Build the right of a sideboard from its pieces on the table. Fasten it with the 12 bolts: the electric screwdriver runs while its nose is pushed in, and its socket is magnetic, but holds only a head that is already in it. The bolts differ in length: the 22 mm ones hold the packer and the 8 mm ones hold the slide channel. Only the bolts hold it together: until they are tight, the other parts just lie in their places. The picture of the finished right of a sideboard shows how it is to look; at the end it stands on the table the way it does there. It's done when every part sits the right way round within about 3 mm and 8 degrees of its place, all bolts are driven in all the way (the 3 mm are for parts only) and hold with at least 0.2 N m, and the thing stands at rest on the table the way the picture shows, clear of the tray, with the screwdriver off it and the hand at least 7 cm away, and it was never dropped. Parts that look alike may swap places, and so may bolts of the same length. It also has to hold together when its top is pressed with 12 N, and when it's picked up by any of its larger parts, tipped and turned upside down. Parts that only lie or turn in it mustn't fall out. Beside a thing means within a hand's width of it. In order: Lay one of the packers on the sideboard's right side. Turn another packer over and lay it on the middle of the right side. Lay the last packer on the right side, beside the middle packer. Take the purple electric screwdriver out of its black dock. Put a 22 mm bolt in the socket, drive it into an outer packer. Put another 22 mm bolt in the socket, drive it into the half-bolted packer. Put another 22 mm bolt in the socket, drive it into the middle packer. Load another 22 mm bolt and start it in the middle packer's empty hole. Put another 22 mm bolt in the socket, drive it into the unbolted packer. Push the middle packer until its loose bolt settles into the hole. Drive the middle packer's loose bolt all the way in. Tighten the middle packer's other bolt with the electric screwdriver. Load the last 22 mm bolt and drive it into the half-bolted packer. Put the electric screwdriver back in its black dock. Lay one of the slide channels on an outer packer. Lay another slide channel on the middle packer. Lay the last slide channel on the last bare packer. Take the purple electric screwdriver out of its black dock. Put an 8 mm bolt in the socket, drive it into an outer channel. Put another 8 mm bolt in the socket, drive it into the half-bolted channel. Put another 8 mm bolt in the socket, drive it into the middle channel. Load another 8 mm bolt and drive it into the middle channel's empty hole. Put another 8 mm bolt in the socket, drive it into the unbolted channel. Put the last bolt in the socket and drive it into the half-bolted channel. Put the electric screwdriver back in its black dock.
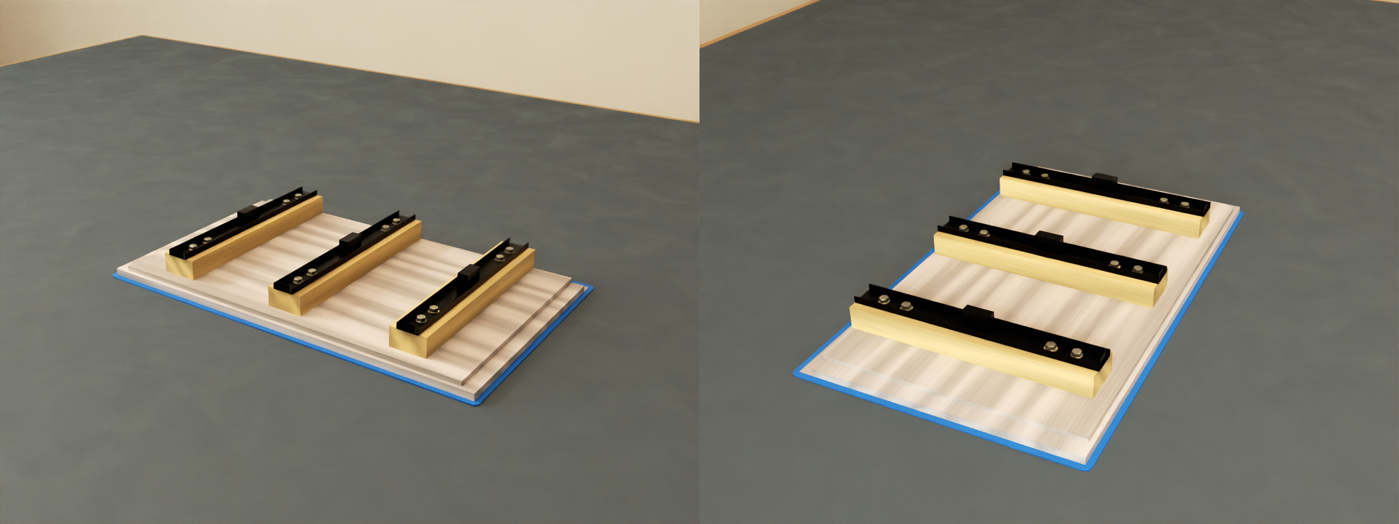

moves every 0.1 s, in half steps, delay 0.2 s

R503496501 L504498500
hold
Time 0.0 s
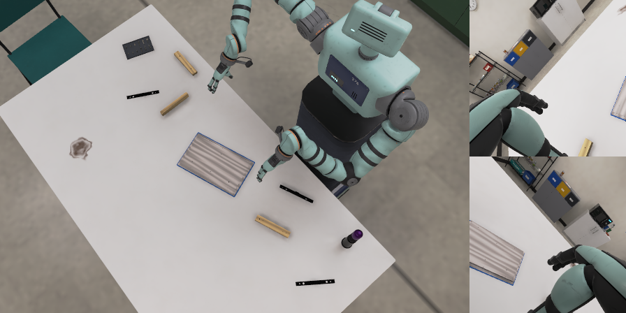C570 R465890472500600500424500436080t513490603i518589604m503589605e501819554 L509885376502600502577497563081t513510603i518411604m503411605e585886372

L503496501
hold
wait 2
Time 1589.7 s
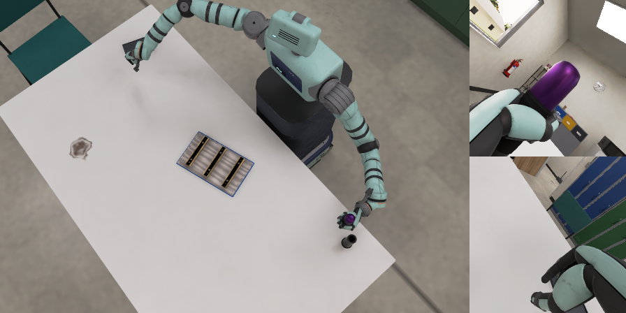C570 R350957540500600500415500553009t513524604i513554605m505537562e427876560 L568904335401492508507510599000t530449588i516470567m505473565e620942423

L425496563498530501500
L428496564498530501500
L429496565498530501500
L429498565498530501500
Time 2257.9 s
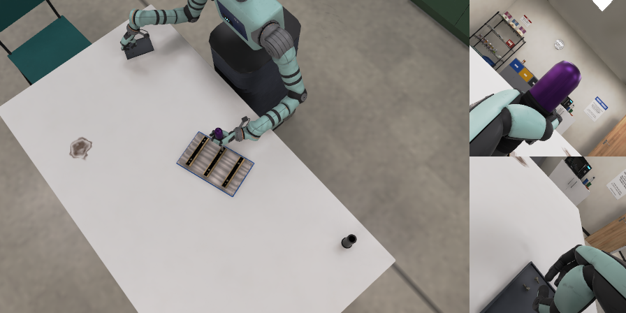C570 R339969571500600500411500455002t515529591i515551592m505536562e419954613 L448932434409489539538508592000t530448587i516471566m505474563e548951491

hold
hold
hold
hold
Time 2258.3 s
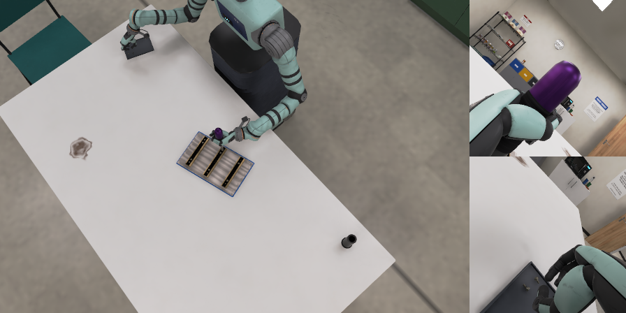C570 R339969571500600500411500455002t515529591i515551592m505536562e419954613 L448932434409489539538508592000t530448587i516471566m505474563e548951491

hold
hold
hold
hold
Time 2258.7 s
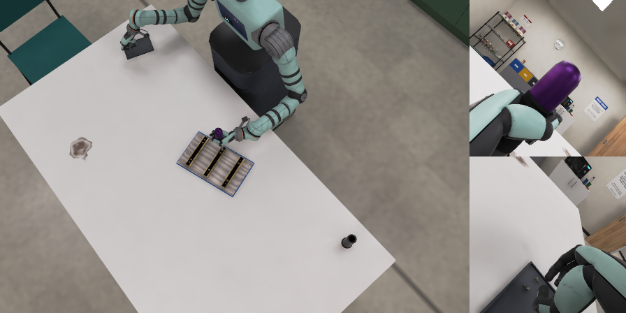C570 R339969571500600500411500455002t515529591i515551592m505536562e419954613 L448932434409489539538508592000t530448587i516471566m505474563e548951491

hold
hold
hold
hold
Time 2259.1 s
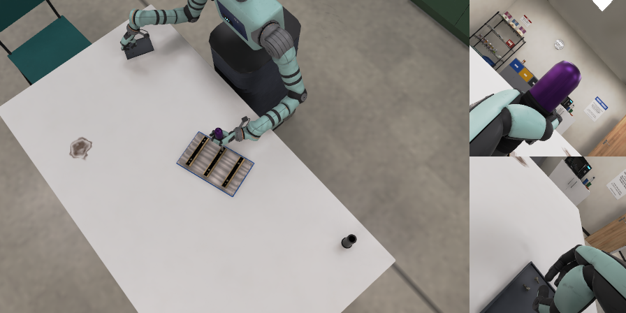C570 R339969571500600500411500455002t515529591i515551592m505536562e419954613 L448932434409489539538508592000t530448587i516471566m505474563e548951491

hold
hold
hold
hold
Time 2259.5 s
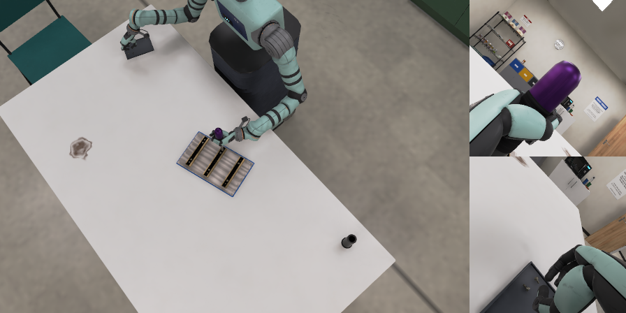C570 R339969571500600500411500455002t515529591i515551592m505536562e419954613 L448932434409489539538508592000t530448587i516471566m505474563e548951491

hold
hold
hold
hold
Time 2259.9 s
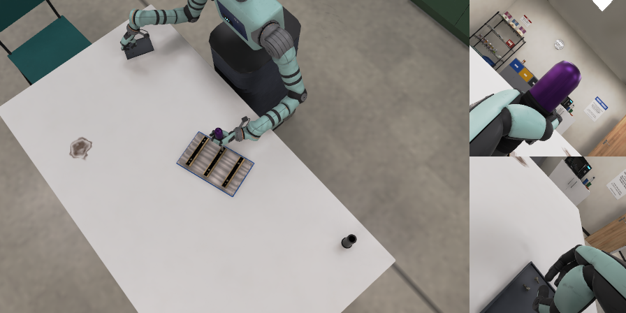C570 R339969571500600500411500455002t515529591i515551592m505536562e419954613 L448932434409489539538508592000t530448587i516471566m505474563e548951491

hold
hold
hold
hold
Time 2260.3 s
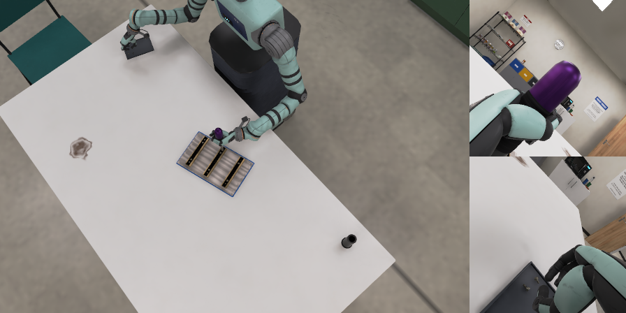C570 R339969571500600500411500455002t515529591i515551592m505536562e419954613 L448932434409489539538508592000t530448587i516471566m505474563e548951491

hold
hold
hold
hold
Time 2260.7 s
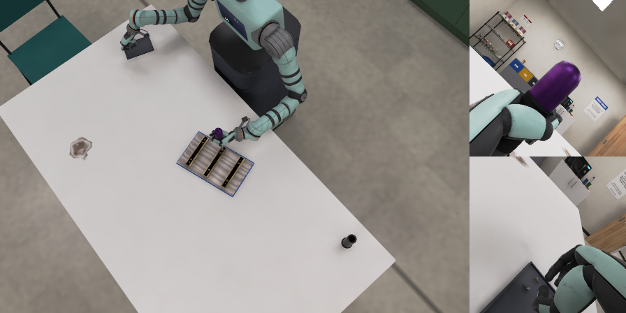C570 R339969571500600500411500455002t515529591i515551592m505536562e419954613 L448932434409489539538508592000t530448587i516471566m505474563e548951491

hold
hold
Li500492476
hold
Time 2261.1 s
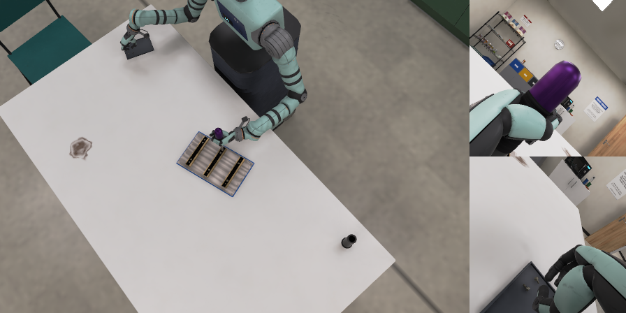C570 R339969571500600500411500455002t515529591i515551592m505536562e419954613 L448932434409489539538508592000t530448587i516471566m505474563e548951491

hold
hold
hold
hold
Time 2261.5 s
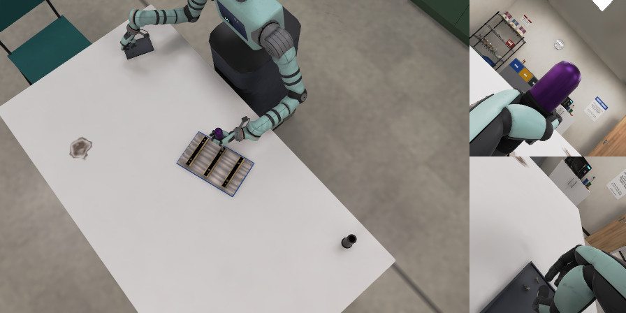C570 R339969571500600500411500455002t515529591i515551592m505536562e419954613 L448932434409489539538508592000t530448587i516471566m505474563e548951491

hold
Li501492476
hold
hold
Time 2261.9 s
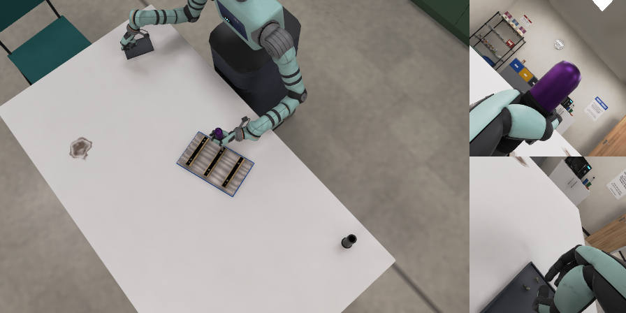C570 R339969571500600500411500455002t515529591i515551592m505536562e419954613 L448932434409489539538508592000t530448587i516471566m505474563e548951491

hold
hold
hold
hold
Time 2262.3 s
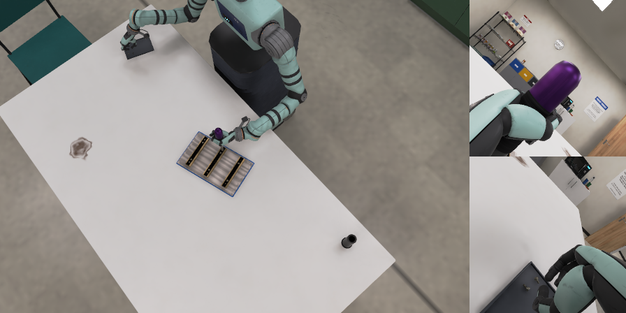C570 R339969571500600500411500455002t515529591i515551592m505536562e419954613 L448932434409489539538508592000t530448587i516471566m505474563e548951491

hold
hold
hold
hold
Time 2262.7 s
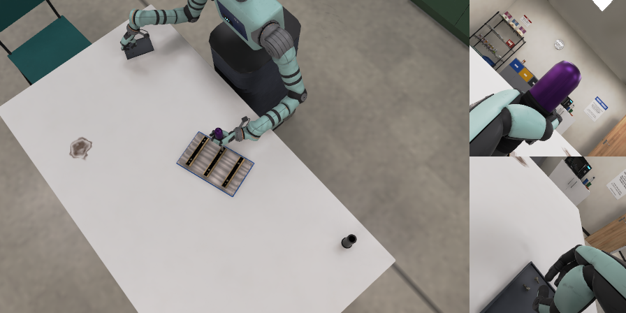C570 R339969571500600500411500455002t515529591i515551592m505536562e419954613 L448932434409489539538508592000t530448587i516471566m505474563e548951491

hold
hold
hold
hold
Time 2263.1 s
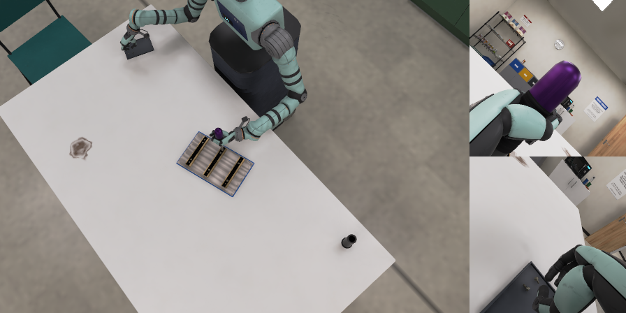C570 R339969571500600500411500455002t515529591i515551592m505536562e419954613 L448932434409489539538508592000t530448587i516471566m505474563e548951491

hold
hold
hold
hold
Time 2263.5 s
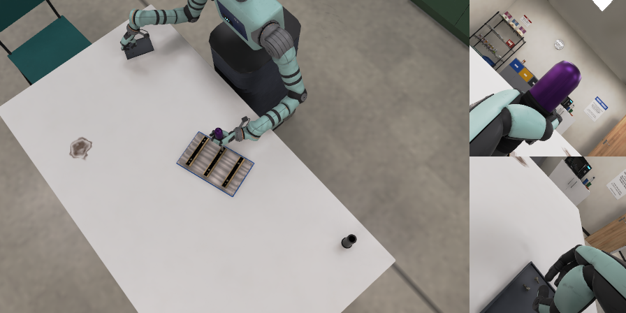C570 R339969571500600500411500455002t515529591i515551592m505536562e419954613 L448932434409489539538508592000t530448587i516471566m505474563e548951491

hold
hold
hold
hold
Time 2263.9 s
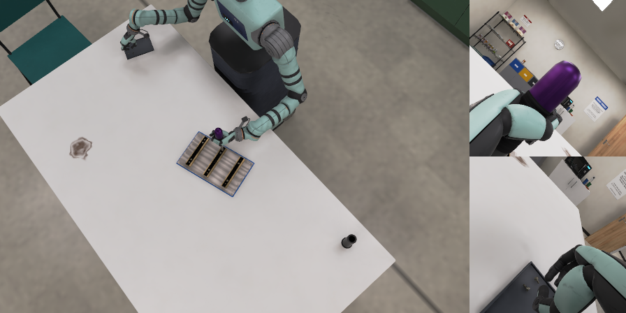C570 R339969571500600500411500455002t515529591i515551592m505536562e419954613 L448932434409489539538508592000t530448587i516471566m505474563e548951491

hold
hold
hold
hold
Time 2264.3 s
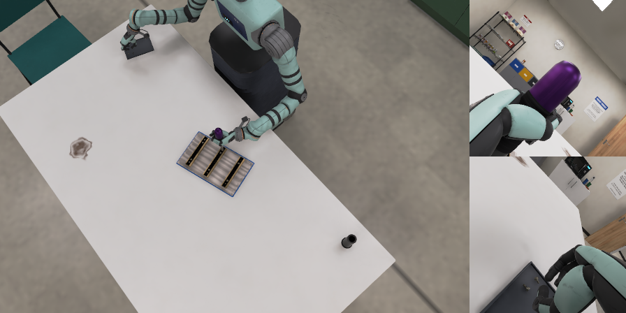C570 R339969571500600500411500455002t515529591i515551592m505536562e419954613 L448932434409489539538508592000t530448587i516471566m505474563e548951491

hold
hold
hold
hold
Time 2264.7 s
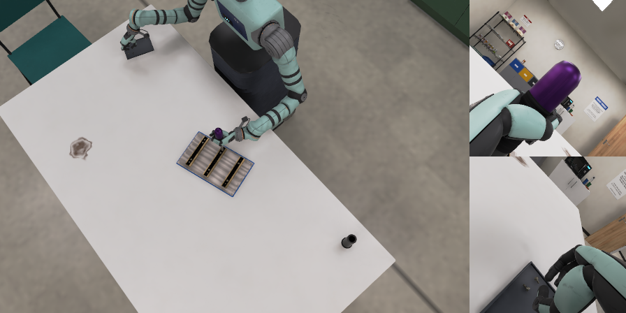C570 R339969571500600500411500455002t515529591i515551592m505536562e419954613 L448932434409489539538508592000t530448587i516471566m505474563e548951491

hold
hold
hold
hold
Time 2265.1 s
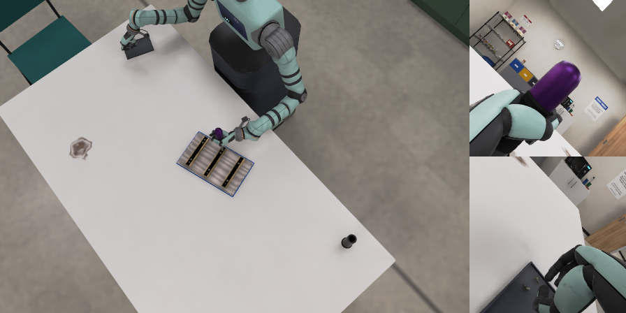C570 R339969571500600500411500455002t515529591i515551592m505536562e419954613 L448932434409489539538508592000t530448587i516471566m505474563e548951491

hold
hold
hold
hold
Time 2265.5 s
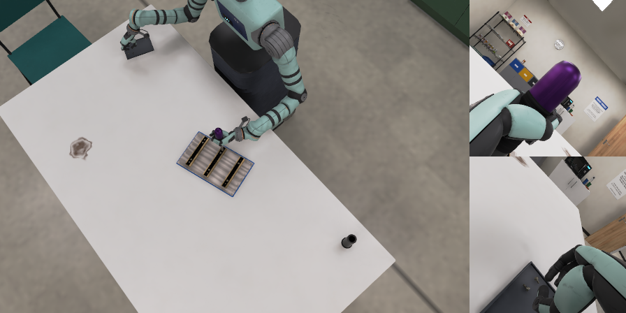C570 R339969571500600500411500455002t515529591i515551592m505536562e419954613 L448932434409489539538508592000t530448587i516471566m505474563e548951491

Lm500486484
hold
hold
hold
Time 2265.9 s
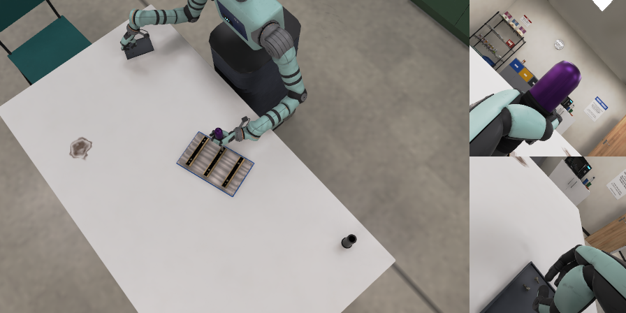C570 R339969571500600500411500455002t515529591i515551592m505536562e419954613 L448932434409489539538508592000t530448587i516471566m505474563e548951491

hold
hold
hold
hold
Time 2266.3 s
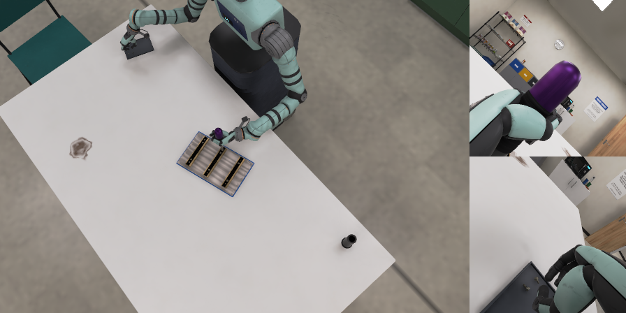C570 R339969571500600500411500455002t515529591i515551592m505536562e419954613 L448932434409489539538508592000t530448587i516471566m505474563e548951491

hold
hold
hold
hold
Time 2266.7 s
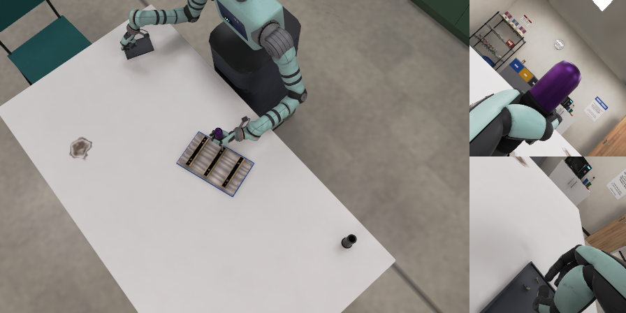C570 R339969571500600500411500455002t515529591i515551592m505536562e419954613 L448932434409489539538508592000t530448587i516471566m505474563e548951491

hold
hold
hold
Lm500487483
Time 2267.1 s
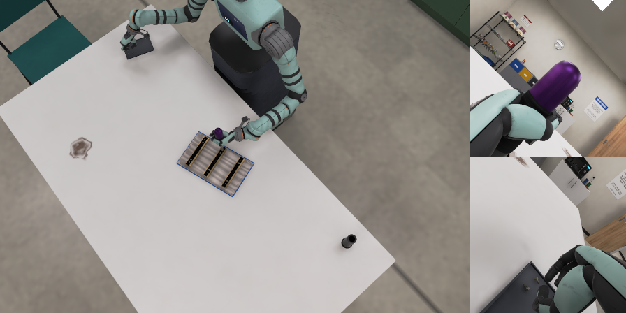C570 R339969571500600500411500455002t515529591i515551592m505536562e419954613 L448932434409489539538508592000t530448587i516471566m505474563e548951491

hold
hold
hold
hold
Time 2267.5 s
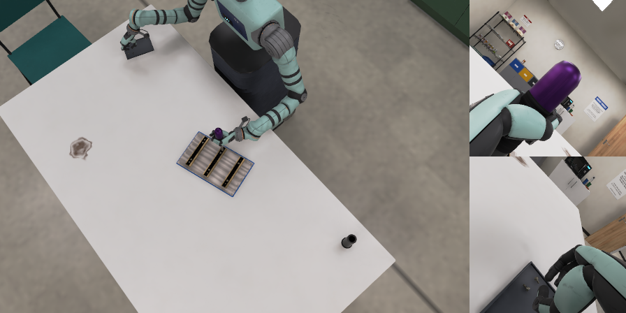C570 R339969571500600500411500455002t515529591i515551592m505536562e419954613 L448932434409489539538508592000t530448587i516471566m505474563e548951491

hold
hold
hold
hold
